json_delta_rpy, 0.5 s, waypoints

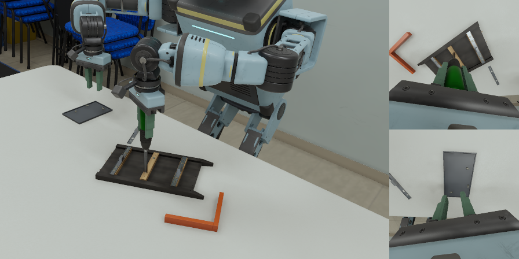R 423 -300 863, 0 0 -100, 27 -96 0, 30. L 580 102 919, 0 0 -100, -33 -94 0, 31. Base. Camera 1243 747 1461, -70 -51 -50, -62 78 8

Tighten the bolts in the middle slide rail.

{"right": {"position": {"x": 0.3, "y": 0.2, "z": -0.1}, "grip": 0.26}, "left": {"position": {"x": 0.0, "y": 1.7, "z": -5.9}, "rotation": {"roll": 0.3, "pitch": 0.2, "yaw": 0.0}, "grip": 0.00}}
